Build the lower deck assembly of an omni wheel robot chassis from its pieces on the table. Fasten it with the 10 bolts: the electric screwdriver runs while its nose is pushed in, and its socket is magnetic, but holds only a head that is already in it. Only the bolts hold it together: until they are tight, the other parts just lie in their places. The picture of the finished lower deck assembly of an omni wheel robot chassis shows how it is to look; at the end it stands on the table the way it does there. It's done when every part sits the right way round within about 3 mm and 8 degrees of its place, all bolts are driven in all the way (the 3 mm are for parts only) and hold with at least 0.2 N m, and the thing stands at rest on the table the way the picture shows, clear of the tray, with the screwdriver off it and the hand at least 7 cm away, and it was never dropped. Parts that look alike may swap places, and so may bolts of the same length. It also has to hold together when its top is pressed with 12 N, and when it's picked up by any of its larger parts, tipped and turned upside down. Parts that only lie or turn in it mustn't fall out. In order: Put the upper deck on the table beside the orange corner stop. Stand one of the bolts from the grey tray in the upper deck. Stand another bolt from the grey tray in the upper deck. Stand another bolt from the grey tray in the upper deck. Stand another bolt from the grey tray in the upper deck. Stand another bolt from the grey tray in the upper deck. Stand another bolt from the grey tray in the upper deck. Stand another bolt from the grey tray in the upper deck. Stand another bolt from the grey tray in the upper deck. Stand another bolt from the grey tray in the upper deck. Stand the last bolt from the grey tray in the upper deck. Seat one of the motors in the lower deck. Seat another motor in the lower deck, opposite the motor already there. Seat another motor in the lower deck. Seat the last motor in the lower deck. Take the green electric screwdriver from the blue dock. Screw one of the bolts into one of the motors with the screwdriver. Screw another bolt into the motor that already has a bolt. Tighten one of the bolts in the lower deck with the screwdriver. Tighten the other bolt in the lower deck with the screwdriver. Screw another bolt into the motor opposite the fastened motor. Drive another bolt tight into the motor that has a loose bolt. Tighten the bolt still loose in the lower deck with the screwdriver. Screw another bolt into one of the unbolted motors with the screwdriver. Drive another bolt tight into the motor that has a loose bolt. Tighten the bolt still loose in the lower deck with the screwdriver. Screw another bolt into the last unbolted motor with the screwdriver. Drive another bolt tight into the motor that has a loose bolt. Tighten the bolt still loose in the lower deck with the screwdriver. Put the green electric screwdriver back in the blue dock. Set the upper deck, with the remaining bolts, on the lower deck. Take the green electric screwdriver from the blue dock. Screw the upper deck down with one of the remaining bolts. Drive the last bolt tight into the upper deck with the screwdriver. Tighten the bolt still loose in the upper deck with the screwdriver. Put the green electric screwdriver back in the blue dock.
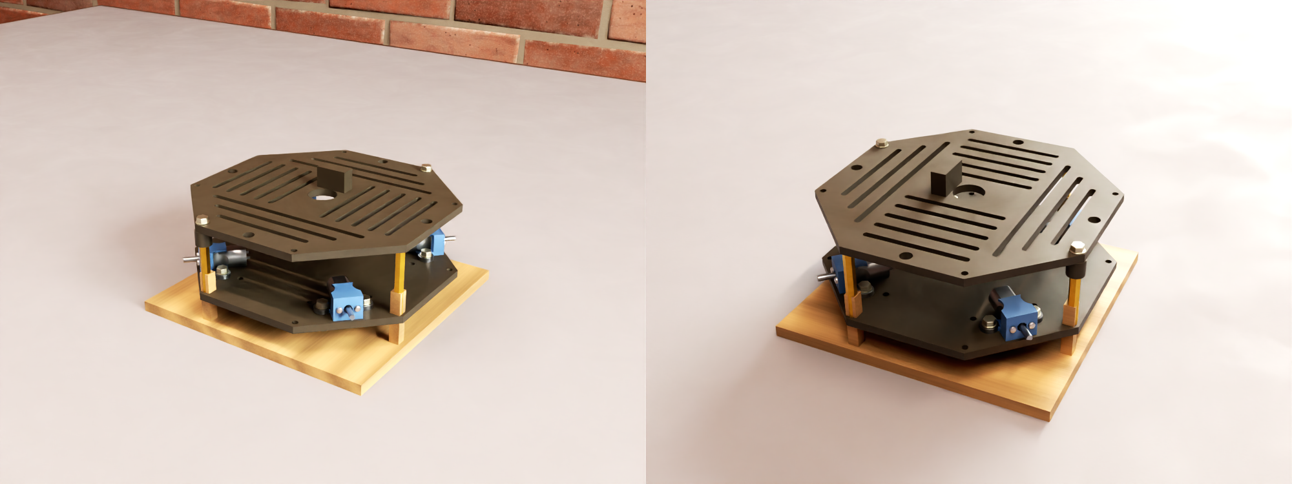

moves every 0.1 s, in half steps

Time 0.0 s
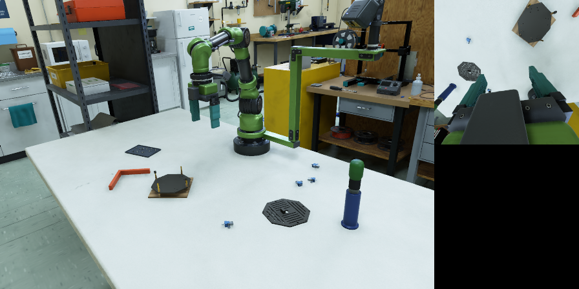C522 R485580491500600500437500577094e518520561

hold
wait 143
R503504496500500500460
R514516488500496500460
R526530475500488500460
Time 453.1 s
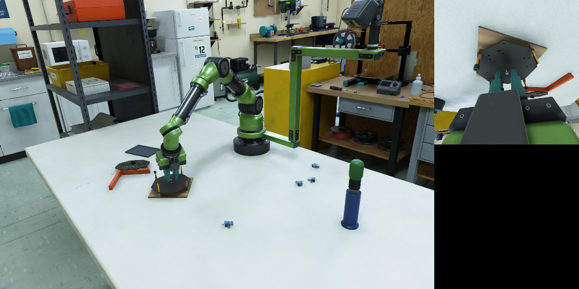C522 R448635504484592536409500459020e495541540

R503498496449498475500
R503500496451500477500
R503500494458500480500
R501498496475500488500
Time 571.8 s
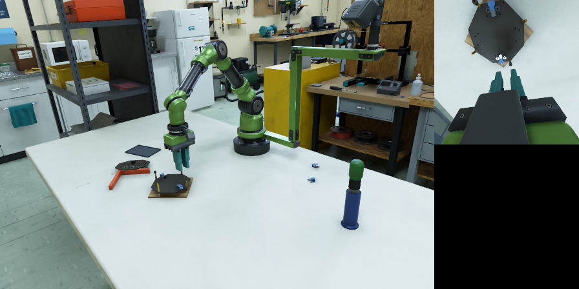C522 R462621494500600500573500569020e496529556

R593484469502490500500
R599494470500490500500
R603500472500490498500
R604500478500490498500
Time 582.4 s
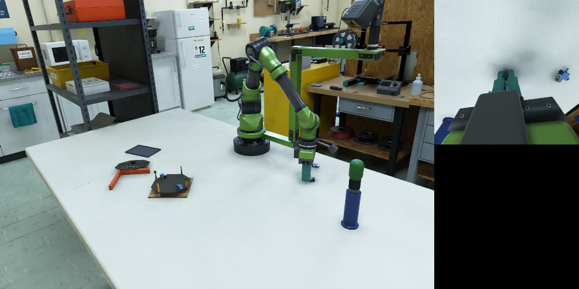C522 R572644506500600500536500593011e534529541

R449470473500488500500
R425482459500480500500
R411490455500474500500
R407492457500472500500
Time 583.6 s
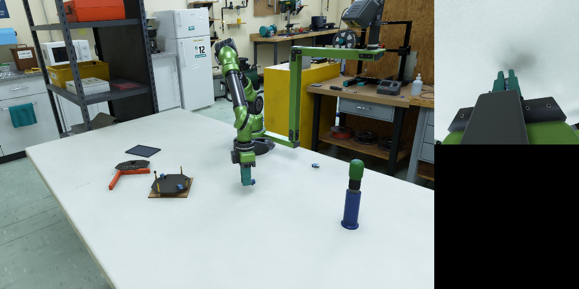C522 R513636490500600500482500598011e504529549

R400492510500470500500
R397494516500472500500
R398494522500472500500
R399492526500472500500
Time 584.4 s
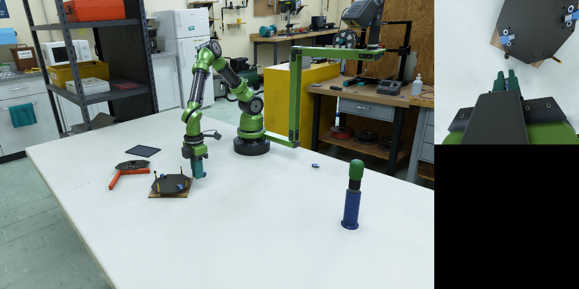C522 R473634501500600500445500584011e489531563

R418498541500480500500
R428504536502488500500
R450516525
R471526516
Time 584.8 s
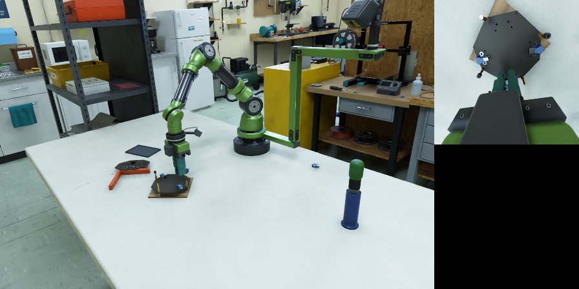C522 R456635510501600500435500576011e483533568

R487520506500500502500
hold
R500500500
hold
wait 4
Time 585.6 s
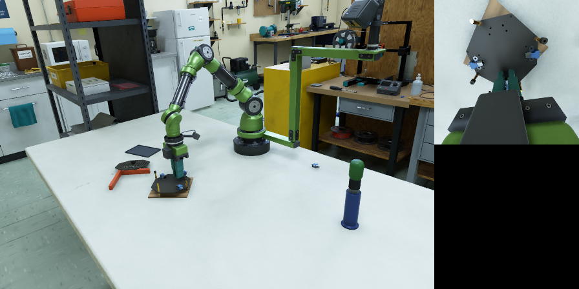C522 R454637511500600500435500576011e482534568

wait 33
R500504500
R502512500
R504518503500500498500e488510500
R502512502
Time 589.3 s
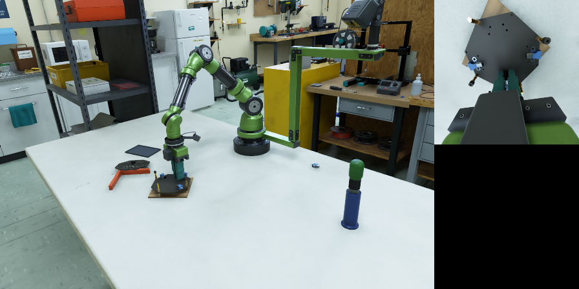C522 R455639511500600500435500576011e480535568

hold
R500500498
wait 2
R500500500500500500515
R500500500500500500509
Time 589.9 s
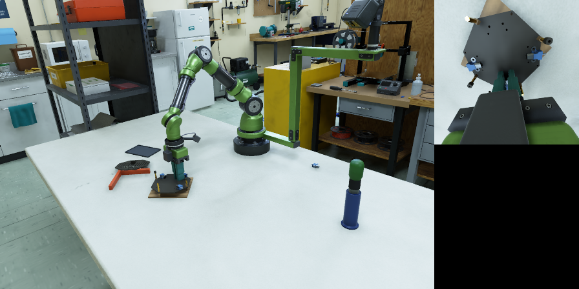C522 R455640511501600500435500576011e480536568

hold
hold
hold
hold
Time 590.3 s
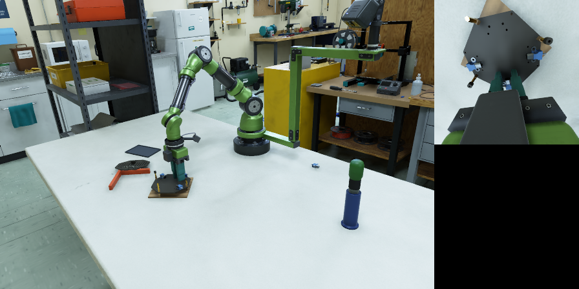C522 R455640511501600500435500576020e480536568

hold
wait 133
R502484500
R504462499500500500504
R516444490502494500500
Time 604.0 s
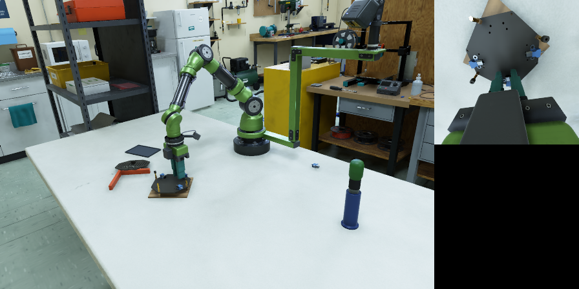C522 R455636511501600500435500576020e482534569

R533436480502482500500
R555448467502474502500
R575470458502470502504
R587488458502470500497e519494480
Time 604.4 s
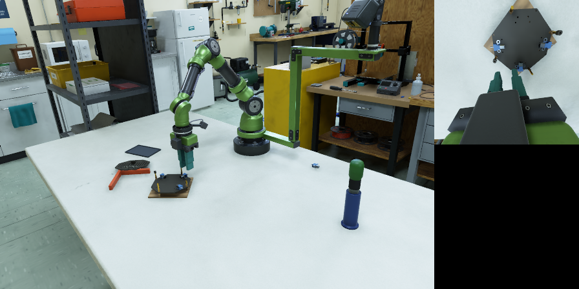C522 R464626506499600501425499566024e489529567

R590498460502470500500
R592502464502470500500
R594500467500470500507
R595498471502470500500
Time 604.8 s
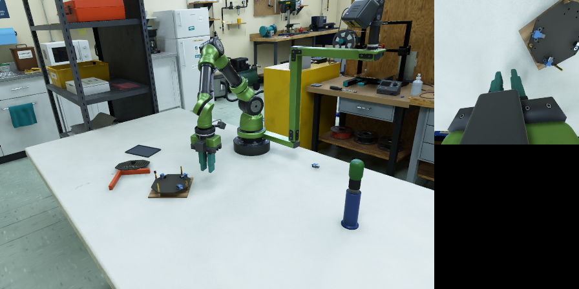C522 R486625497498600503411497545021e493529562

R596498475502470500500
R596500481502472498500
R595500485502472498500
R596502491502470500500
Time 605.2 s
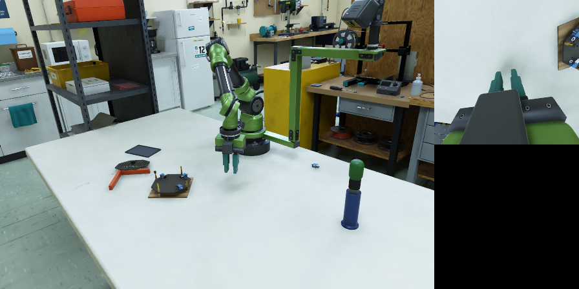C522 R506625492498600504403497525021e498528556

R600502496502470500500e519504476
R601500500502470500500
R600502508502470498500
R601502514502470498500
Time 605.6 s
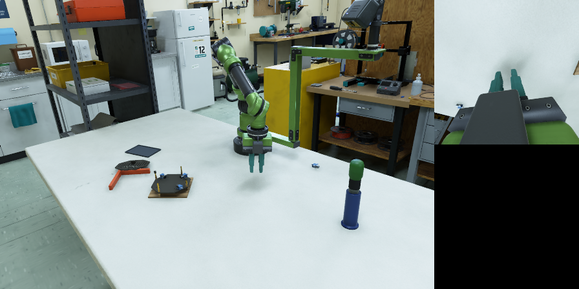C522 R528625492496600505400496502021e503529551

R600500518502470498500
R600498524502470500500
R599500532502470500500
R593502539502470498500e529504482
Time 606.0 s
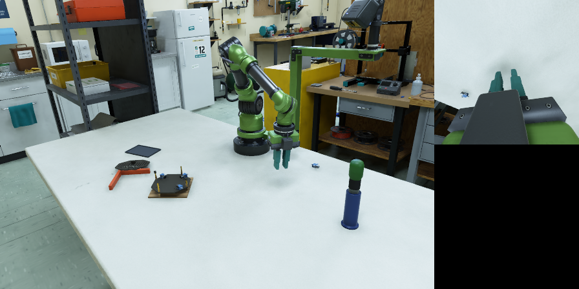C522 R550625497495600506402496479021e511529546

R591500543504472499500
R588500549504472499500
R586500552502470498500
R581500558502470498500
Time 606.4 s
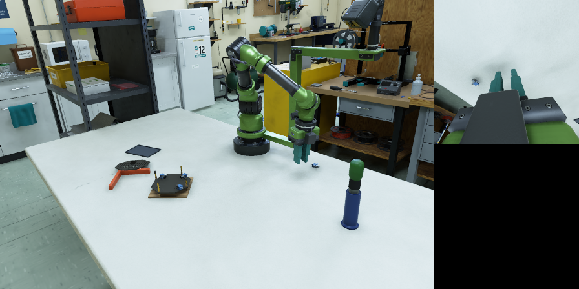C522 R569625507494600507409497458021e518529543

R578498561504470499500e532506486
R574500563504472499500
R572504565504472499500
R562516559502480498500
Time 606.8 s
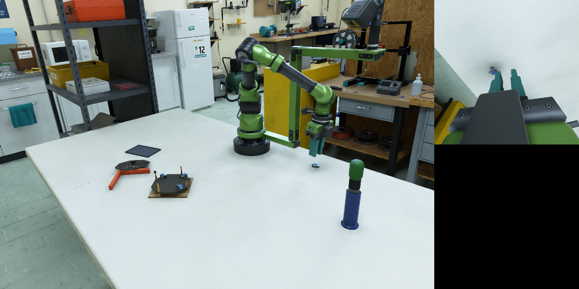C522 R586626520493599508420499440021e526530540

R548532547
R530542528
R514540514
R503528505
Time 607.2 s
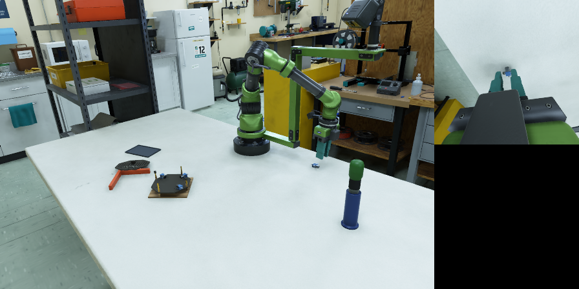C522 R593632527493599508423500437021e533533536

R500512500
hold
hold
R500500500
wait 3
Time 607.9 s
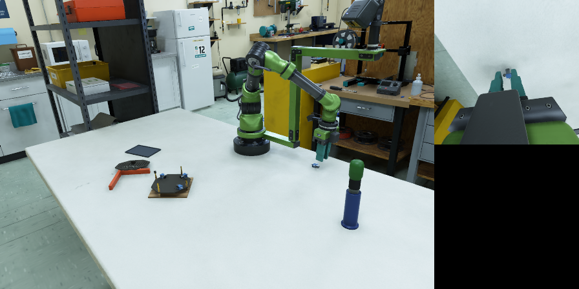C522 R593635527493599508422500437021e534534535

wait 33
R500502500
R500516502
R497532504500498500500e505518480
R498536502
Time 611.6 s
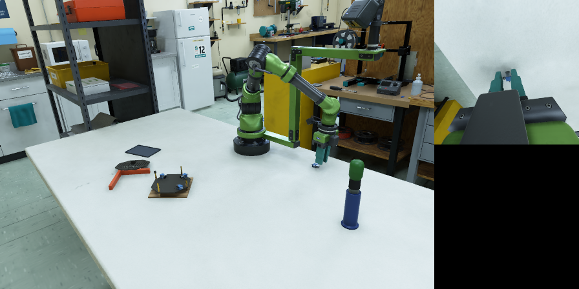C522 R593640527493599508423500436021e534536533

R500530502
R500518502
hold
hold
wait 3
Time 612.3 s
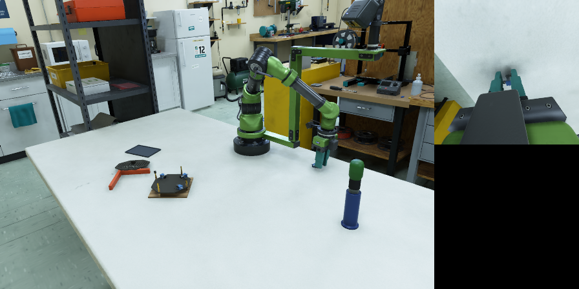C522 R592643528493599508423500436021e535538531

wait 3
R500502500
R500510500
R498516500e500514488
R498514502
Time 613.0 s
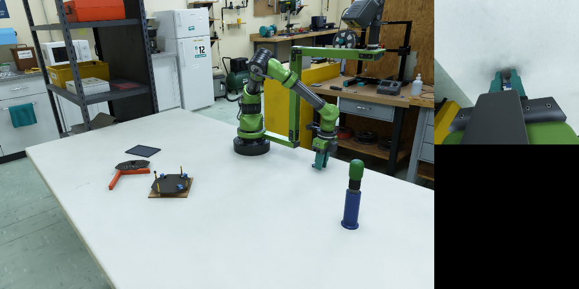C522 R592644528493599508423500436021e535539530

R500508502
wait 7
R500500500500500500479
hold
hold
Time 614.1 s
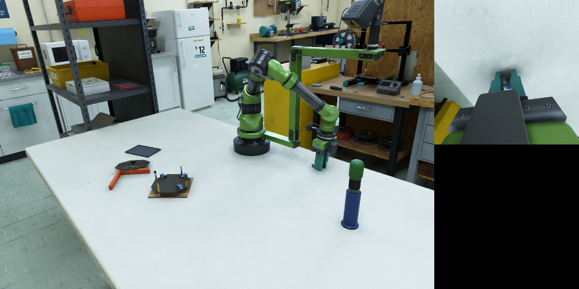C522 R592645528493599508423500436021e535540529

hold
hold
hold
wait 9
R498486498
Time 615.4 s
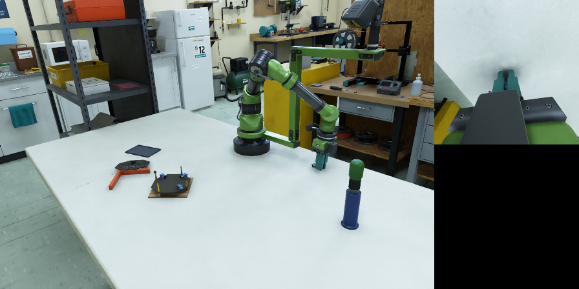C522 R592645528493599508423500436011e535540529

R497462495
R491438489500508500500
R483420477498522500500e462462539
R465426459498534502500
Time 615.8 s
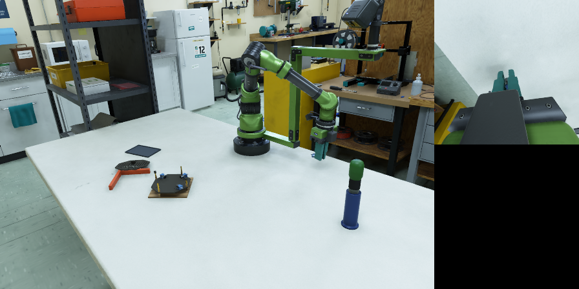C522 R589631524495600507417500445011e530534536

R448450442498540502500
R437474431498540500500
R430490424496540499500
R424500425496540499500e461502505
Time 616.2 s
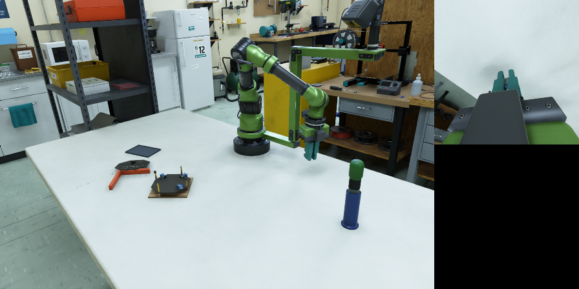C522 R575626509497600507404499472011e521530541

R419502430498540502500
R414504435498542502500
R411504443498542500500
R408504449496540499500
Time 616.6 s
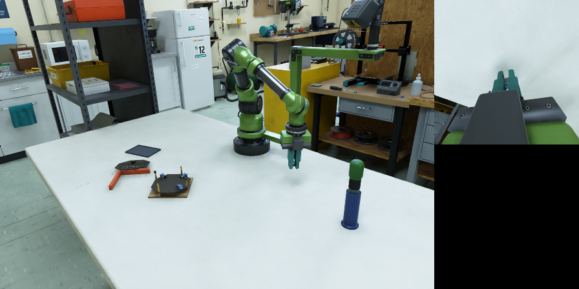C522 R556627496499600506400499503011e513530543

R407504455498540500500e460504511
R405500456498540500500
R405498458498540500500
R402496464498540500500
